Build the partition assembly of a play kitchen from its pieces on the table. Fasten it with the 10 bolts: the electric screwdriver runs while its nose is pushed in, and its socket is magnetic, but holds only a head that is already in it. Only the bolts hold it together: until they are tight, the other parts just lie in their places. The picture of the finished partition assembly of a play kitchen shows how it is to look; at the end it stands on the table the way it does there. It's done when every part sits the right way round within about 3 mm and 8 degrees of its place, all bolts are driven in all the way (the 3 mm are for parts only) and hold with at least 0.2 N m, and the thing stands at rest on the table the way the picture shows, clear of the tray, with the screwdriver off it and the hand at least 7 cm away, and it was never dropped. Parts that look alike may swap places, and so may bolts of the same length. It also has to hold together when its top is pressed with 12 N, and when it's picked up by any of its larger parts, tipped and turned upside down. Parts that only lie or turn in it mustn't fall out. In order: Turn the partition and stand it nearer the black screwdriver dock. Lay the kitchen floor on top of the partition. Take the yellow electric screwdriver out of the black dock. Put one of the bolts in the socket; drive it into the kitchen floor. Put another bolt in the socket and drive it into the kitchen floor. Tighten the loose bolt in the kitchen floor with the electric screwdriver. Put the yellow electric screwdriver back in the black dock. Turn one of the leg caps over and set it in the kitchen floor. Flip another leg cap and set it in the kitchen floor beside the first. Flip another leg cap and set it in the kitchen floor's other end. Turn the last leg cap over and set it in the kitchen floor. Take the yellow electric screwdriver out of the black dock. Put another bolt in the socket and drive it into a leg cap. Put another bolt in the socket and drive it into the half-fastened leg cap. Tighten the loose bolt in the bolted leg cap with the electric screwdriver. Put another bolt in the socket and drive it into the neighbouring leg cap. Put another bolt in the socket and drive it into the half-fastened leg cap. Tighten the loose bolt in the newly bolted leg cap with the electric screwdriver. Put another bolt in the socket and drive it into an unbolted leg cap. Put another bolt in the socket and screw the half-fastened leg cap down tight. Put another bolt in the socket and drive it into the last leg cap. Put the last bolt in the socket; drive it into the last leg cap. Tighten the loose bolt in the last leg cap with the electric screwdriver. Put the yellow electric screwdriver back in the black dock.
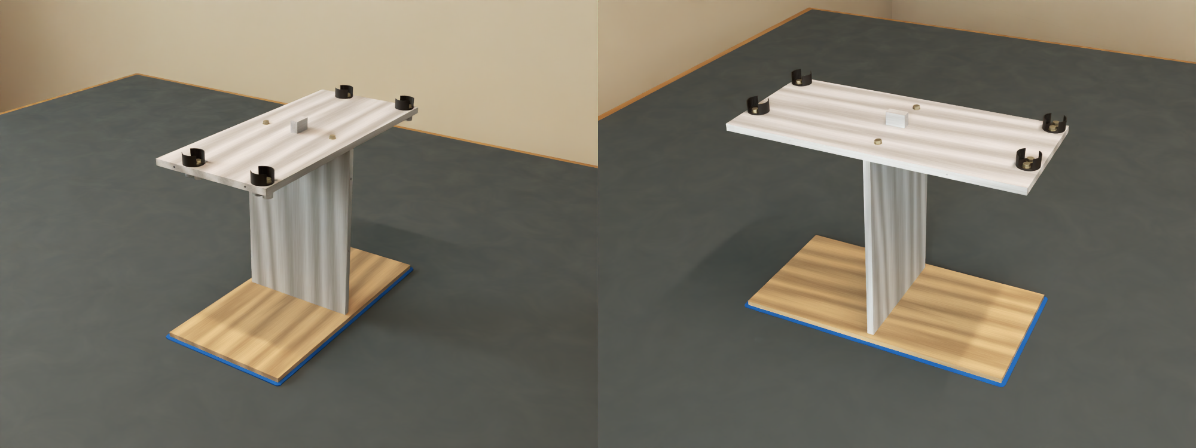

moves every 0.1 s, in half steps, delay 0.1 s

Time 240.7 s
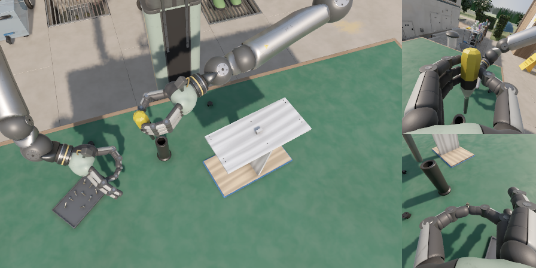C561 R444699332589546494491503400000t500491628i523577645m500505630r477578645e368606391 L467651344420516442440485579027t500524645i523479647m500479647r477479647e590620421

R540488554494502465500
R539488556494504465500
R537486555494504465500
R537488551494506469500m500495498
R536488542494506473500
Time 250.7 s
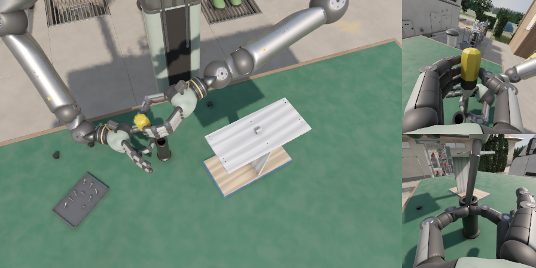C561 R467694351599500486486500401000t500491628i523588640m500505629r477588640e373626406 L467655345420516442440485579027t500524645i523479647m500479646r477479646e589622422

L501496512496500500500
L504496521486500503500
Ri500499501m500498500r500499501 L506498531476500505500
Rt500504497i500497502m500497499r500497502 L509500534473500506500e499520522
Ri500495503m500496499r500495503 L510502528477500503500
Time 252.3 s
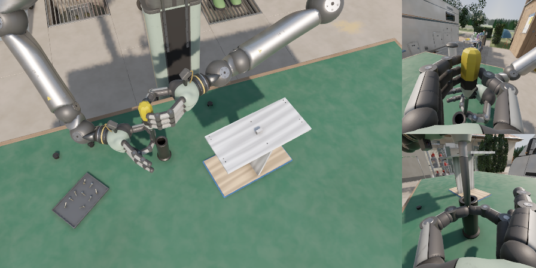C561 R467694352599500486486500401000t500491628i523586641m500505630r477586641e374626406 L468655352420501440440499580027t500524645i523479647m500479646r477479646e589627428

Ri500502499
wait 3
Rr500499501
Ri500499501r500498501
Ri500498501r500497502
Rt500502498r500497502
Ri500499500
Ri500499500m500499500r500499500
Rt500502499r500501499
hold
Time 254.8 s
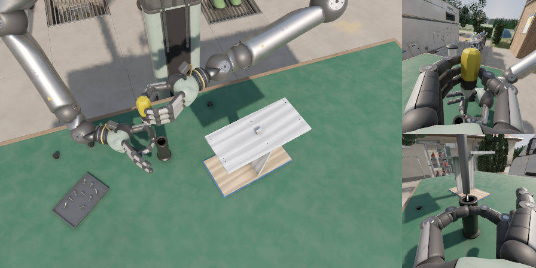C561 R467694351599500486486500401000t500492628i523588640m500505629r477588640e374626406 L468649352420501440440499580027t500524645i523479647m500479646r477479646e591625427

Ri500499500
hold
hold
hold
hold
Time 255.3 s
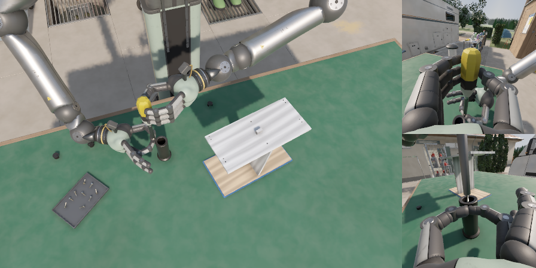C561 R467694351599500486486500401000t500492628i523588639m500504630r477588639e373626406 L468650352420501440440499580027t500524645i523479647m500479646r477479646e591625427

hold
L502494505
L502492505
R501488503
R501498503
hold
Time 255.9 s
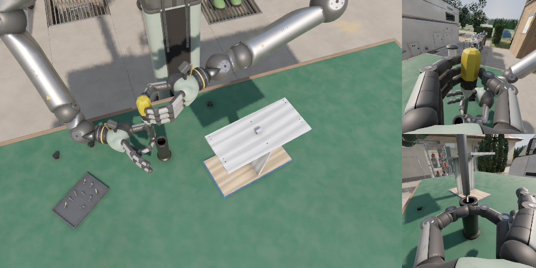C561 R467693352599500486486500401000t500492628i523588639m500504630r477588639e373625406 L468649352420501440440499580027t500524645i523479647m500479646r477479646e591625428

hold
Rm500498499
hold
R501488503
hold
R501504503
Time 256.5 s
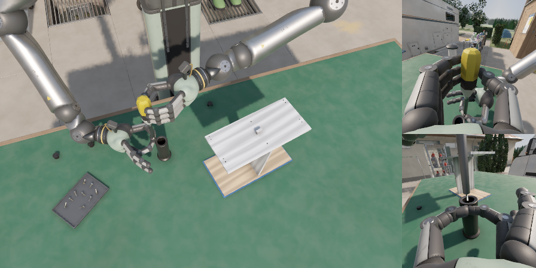C561 R467693351599500486486500401000t500492628i523588639m500504629r477588639e373625406 L468649352420501440440499580027t500524645i523479647m500479646r477479646e591625428

hold
hold
hold
hold
hold
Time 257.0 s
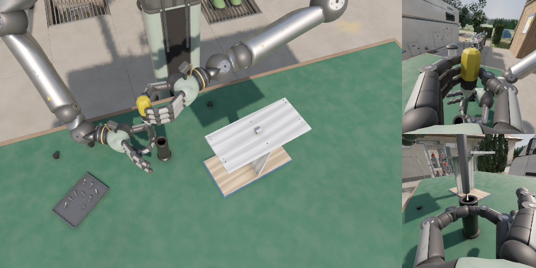C561 R467694352599500486486500401000t500492628i523588639m500504629r477588639e373626406 L468649352420501440440499580027t500524645i523479647m500479646r477479646e591625428

hold
hold
hold
hold
hold
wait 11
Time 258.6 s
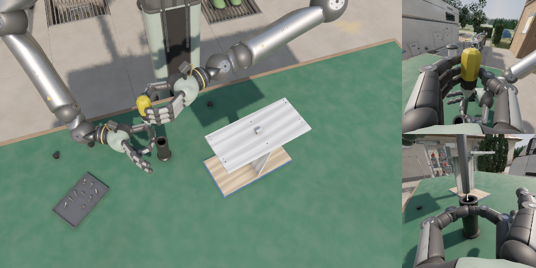C561 R467694352599500486486500401000t500492628i523588639m500504629r477588639e373626406 L468649352420501440440499580027t500524645i523479647m500479646r477479646e591625428

hold
Lm500515494
hold
hold
hold
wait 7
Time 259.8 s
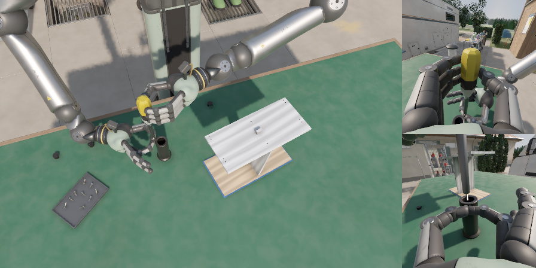C561 R467694352599500486486500401000t500492628i523588639m500504629r477588639e373626406 L468649352420501440440499580027t500524645i523479647m500479646r477479646e591625428

hold
hold
hold
hold
Lm500514495
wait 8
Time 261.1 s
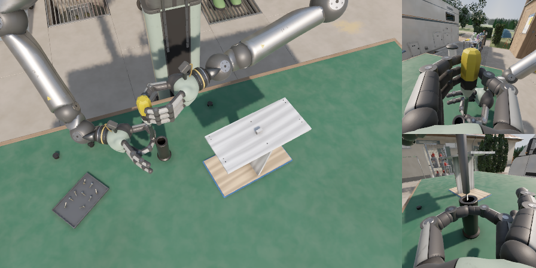C561 R467694352599500486486500401000t500492628i523588639m500504629r477588639e373626406 L468649352420501440440499580027t500524645i523479647m500479646r477479646e591625428

hold
hold
hold
hold
hold
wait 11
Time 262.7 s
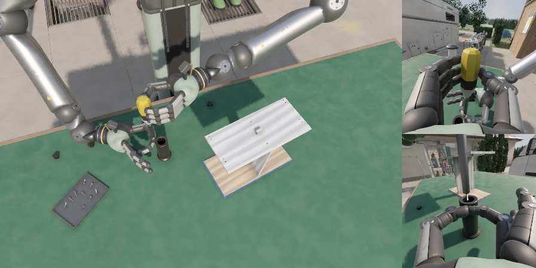C561 R467694352599500486486500401000t500492628i523588639m500504629r477588639e373626406 L468649352420501440440499580027t500524645i523479647m500479646r477479646e591625428

hold
hold
hold
hold
hold
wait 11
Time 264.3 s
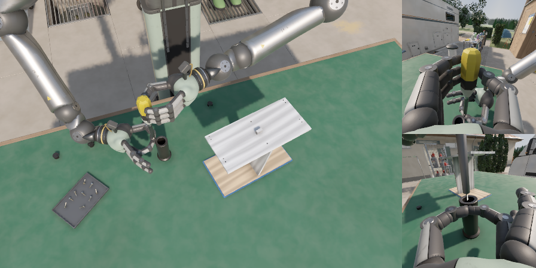C561 R467694352599500486486500401000t500492628i523588639m500504629r477588639e373626406 L468649352420501440440499580027t500524645i523479647m500479646r477479646e591625428

hold
hold
hold
hold
hold
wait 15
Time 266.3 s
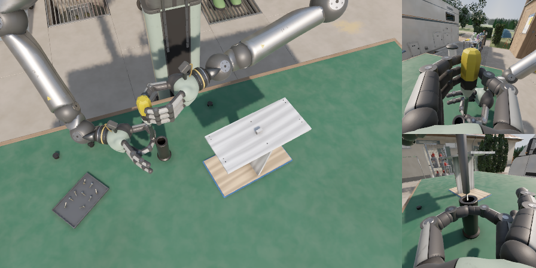C561 R467694352599500486486500401000t500492628i523588639m500504629r477588639e373626406 L468649352420501440440499580027t500524645i523479647m500479646r477479646e591625428

hold
hold
hold
hold
hold
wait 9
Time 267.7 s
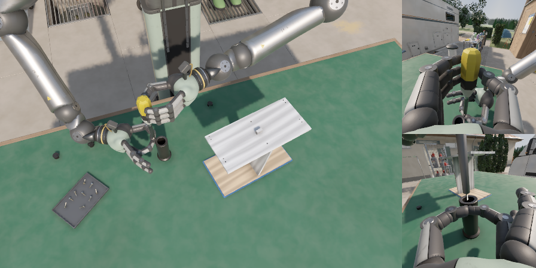C561 R467694352599500486486500401000t500492628i523588639m500504629r477588639e373626406 L468649352420501440440499580027t500524645i523479647m500479646r477479646e591625428

hold
hold
hold
hold
hold
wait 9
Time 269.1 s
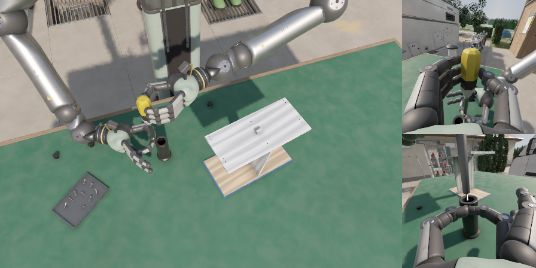C561 R467694352599500486486500401000t500492628i523588639m500504629r477588639e373626406 L468649352420501440440499580027t500524645i523479647m500479646r477479646e591625428

hold
hold
hold
hold
hold
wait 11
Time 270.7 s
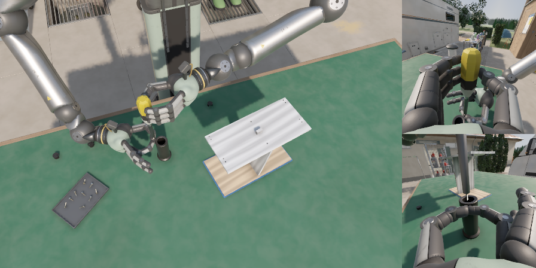C561 R467694352599500486486500401000t500492628i523588639m500504629r477588639e373626406 L468649352420501440440499580027t500524645i523479647m500479646r477479646e591625428

hold
hold
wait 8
R497498503t500493506i500503498m500508507r500503498 L507492503
R489496504t500471516i500507496m500530516r500509494 L518486504498502499500
R490488507499504502500t500460517i500509494m500550516r500512491 L534476502
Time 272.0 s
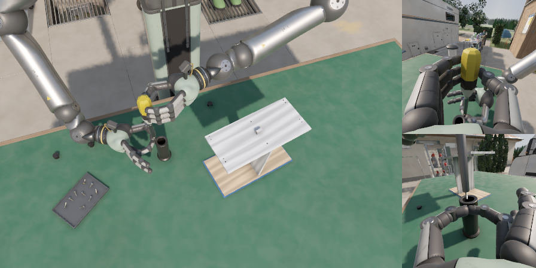C561 R466694352599500486486500401000t500489631i523589638m500506633r477589638e373626406 L469648353420501441441499580027t500524645i523479647m500479646r477479646e591625428

R498476510499508502500t500456511i500512491r500511492 L546470500500504500500
R514464513501516503500m500530502 L558462501500506500500e548458510
R531452514502524505500t500481500r500503498 L569456502498506499500
R554444517504528506500r500501499 L571456503i500514495
R571438518504534506500 L572456501499504497500e551448522
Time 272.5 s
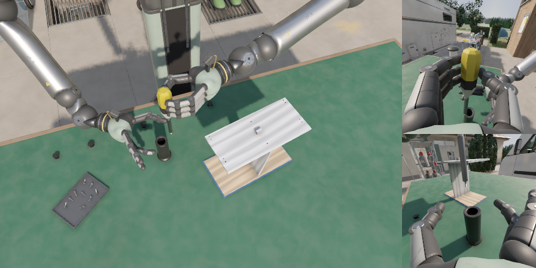C561 R470685354596504472472500404097t500442646i523602629m500556647r477602629e367621412 L483639352417501444444500583027t500524645i523479647m500479646r477479646e603616431

R583440519504538506500 L572456499499504497500
R589444517504540506500e521536533 L574456500499504497500
R590450518506540507500 L574460502
R591452516506538507500 L575460504498502499500
R591458516508538508500 L575464504497502497500e534456537
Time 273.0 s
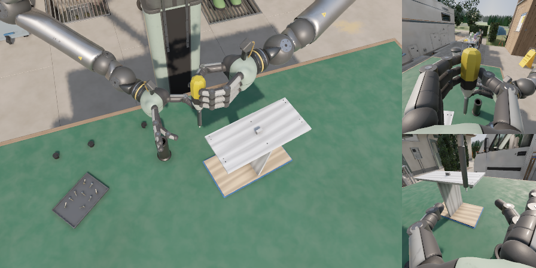C561 R496669357577512438437502422099t500441645i523603629m500558646r477602629e374632425 L505628352416503446446502584027t500524645i523480647m500479646r477479646e618600442

R592460514508540508500 L575466502
R593466512508538508500 L575474504
R596470509509536508500e670580561 L576480507
R596478505509536508500e686560549 L577486509499498502500
R593484501510534507500 L573494512500496504500
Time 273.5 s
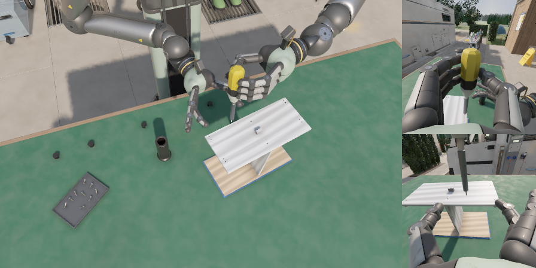C561 R521661359550523416414501449099t500441645i523603629m500558646r477602629e414654442 L527621353416503446446503584027t500524645i523480647m500479646r477479646e626592455

R582492501510528507500 L562502514502496505500e512486538
R566502498510524507500 L550508515504498506500
R542508494507516505500e589494502 L530512511
R520512494504508502500e544498484 L513516506501498503500
R505512493 L502512501
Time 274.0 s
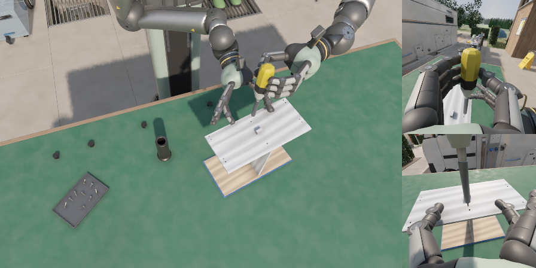C561 R537662358532531410406500466099t500441645i523603629m500558646r477602629e444655448 L539624356417501444444499583027t500524645i523480647m500479646r477479646e628590462

R500508496 L497508501
hold
hold
hold
hold
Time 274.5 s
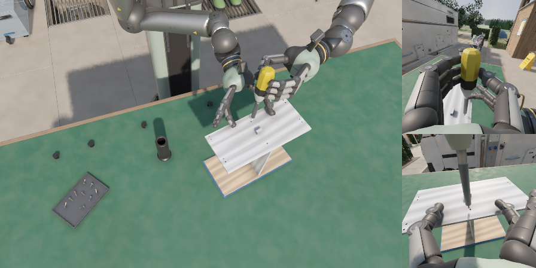C561 R538664357532531410406500466099t500441645i523603629m500558646r477602629e446655446 L540626356417500444444499583027t500524645i523480647m500479646r477479646e627591462

hold
hold
hold
R497498501
hold
Lm500513496
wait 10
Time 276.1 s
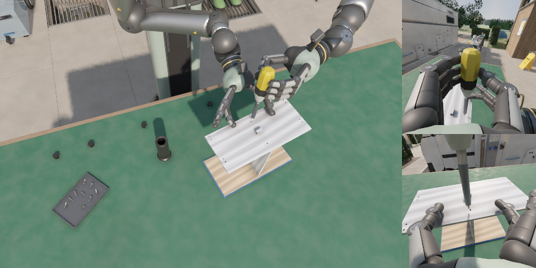C561 R538664357532531411406500466099t500441645i523603629m500558646r477602629e445655446 L540626356417500444444499583027t500524645i523480647m500479646r477479646e627591462

hold
hold
hold
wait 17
L496498500
R494500499 L494502499
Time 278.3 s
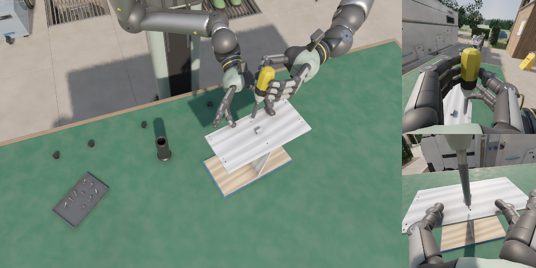C561 R538664357532531411406500466099t500441645i523603629m500558646r477602629e445655446 L539626356417500444444499583027t500524645i523480647m500479646r477479646e627591462

R492502499 L493504497
R494504499
R496504500 L496500500
L497502503
L498502504
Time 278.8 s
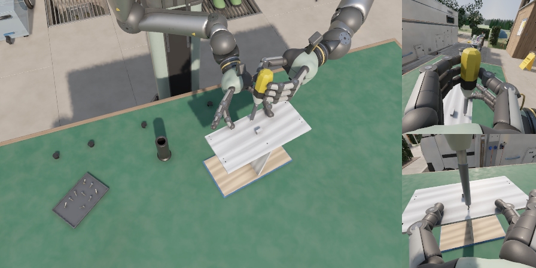C561 R537665357532531411406500466099t500441645i523603629m500558646r477602629e445655446 L539627355417500444444499583027t500524645i523480647m500479646r477479646e627592461

R499498502 L499502502
L497504501
hold
hold
hold
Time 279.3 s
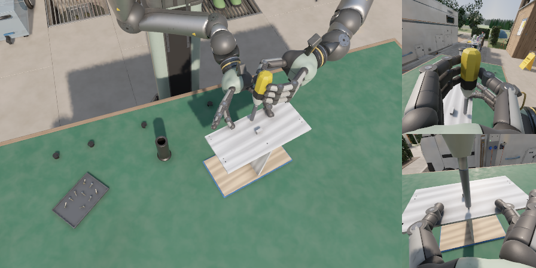C561 R537665357532531411406500466099t500441645i523603629m500558646r477602629e445655446 L539628356417501444444499583027t500524645i523480647m500479646r477479646e627592461

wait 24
L497498501
L500500500
L500502500
L497502501
L497502503
L497502503
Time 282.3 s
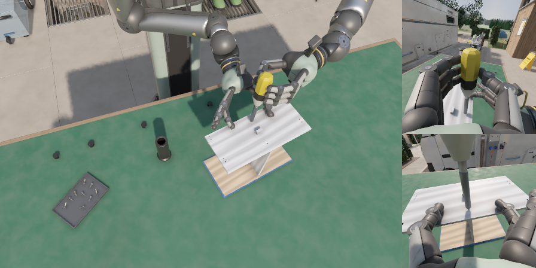C561 R537665357532531411406500466099t500441645i523603629m500558646r477602629e445655446 L539629355417501444444499583027t500524645i523479647m500479646r477479646e627593461

hold
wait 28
Lt500475489
hold
hold
L499498502m500514495
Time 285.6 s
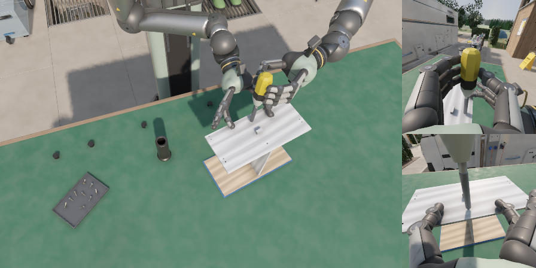C561 R537665357532531411406500466099t500441645i523603629m500558646r477602629e445655446 L539629355417500444444499583027t500523644i523479647m500479646r477479646e627593461

L499494502t500476490
L497492501
L498492499
L497494501
L497498501
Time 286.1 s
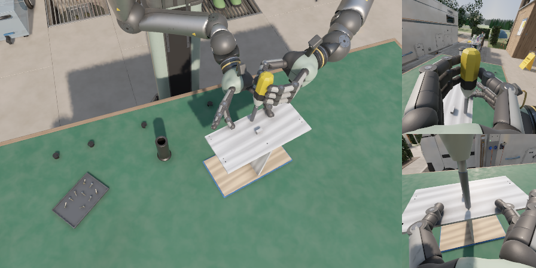C561 R537665357532531411406500466099t500441645i523603629m500558646r477602629e445655446 L540629355417501444444499583027t500523644i523479647m500479646r477479646e627593461

L497502501
L497502501
L497502501
hold
hold
hold
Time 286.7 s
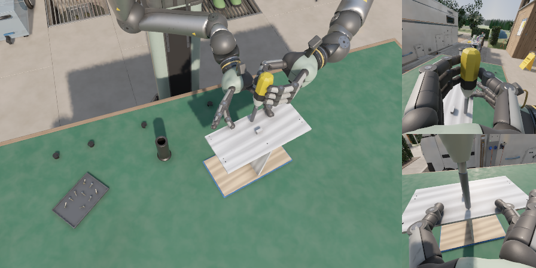C561 R537665357532531411406500466099t500441645i523603629m500558646r477602629e445655446 L539629355417500444444499583027t500523644i523479647m500479646r477479646e626593461

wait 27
L497498503
L497494501
L497492501
hold
L497496503
L497500503
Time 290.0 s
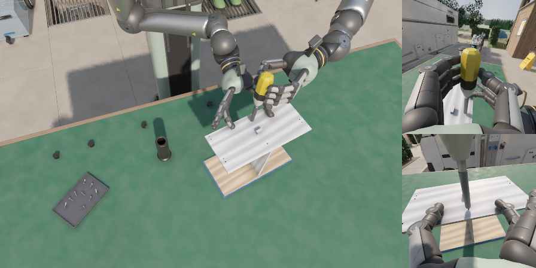C561 R537665357532531411406500466099t500441645i523603629m500558646r477602629e445655446 L539629355417501444444499583027t500523644i523479647m500479646r477479646e627593461

L497502501
L497502501
hold
hold
L497502501
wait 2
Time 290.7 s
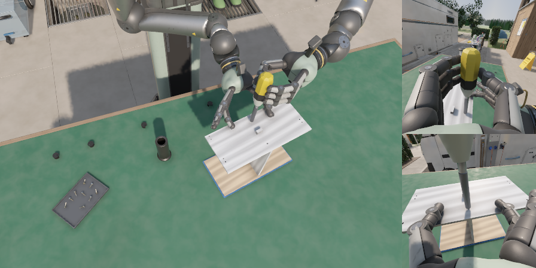C561 R537665357532531411406500466099t500441645i523603629m500558646r477602629e445655446 L539630355417500444444499583027t500523644i523479647m500479646r477479646e626593461

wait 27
L499496502
L498492504
hold
hold
L497496501
L497498501
L497502501
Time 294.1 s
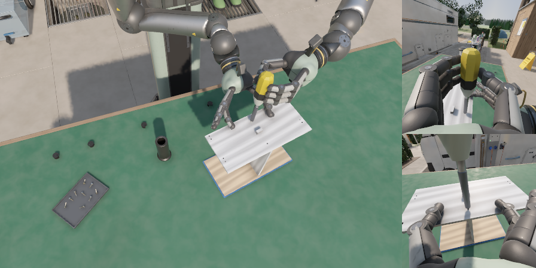C561 R537665357532531411406500466099t500441645i523603629m500558646r477602629e445655446 L540629356417501444444499583027t500523644i523479647m500479646r477479646e627593461

L497504501
hold
hold
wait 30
L497498501
L497494501
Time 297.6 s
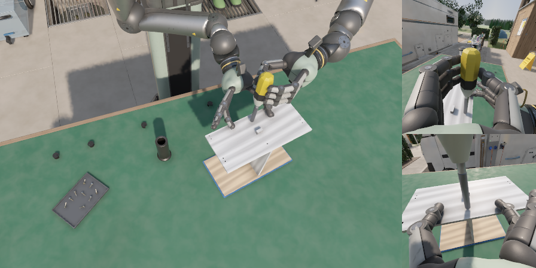C561 R537665357532531411406500466099t500441645i523603629m500558646r477602629e445655446 L540630356417500444444499583027t500523644i523479647m500479646r477479646e627593461

L497492501r500514495
hold
hold
L497496503
L497500503
L497502501
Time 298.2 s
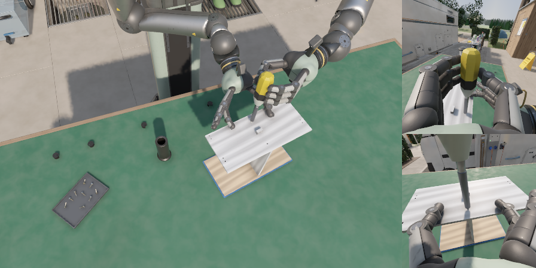C561 R537665357532531411406500466099t500441645i523603629m500558646r477602629e445655446 L540629356417501444444499583027t500523644i523479647m500479646r477479646e627593461

L497502501
hold
hold
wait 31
R499502502
R499504502 L497502501
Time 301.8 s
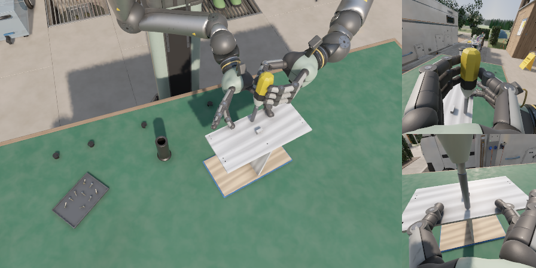C561 R537665357532531410406500466099t500441645i523603629m500558646r477602629e445655446 L540630356417500444444499583027t500523644i523479647m500479646r477479646e627593461

R497504501 L497508501
R497504501 L497508501
L497508501e499498493
hold
Rt500499500
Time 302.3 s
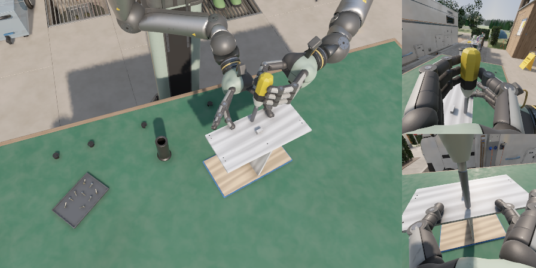C561 R537665357532531410406500466099t500441645i523603629m500558646r477602629e445655446 L540630356417500444444499583027t500523644i523479647m500479646r477479646e626593460

hold
hold
hold
hold
Rm500501501
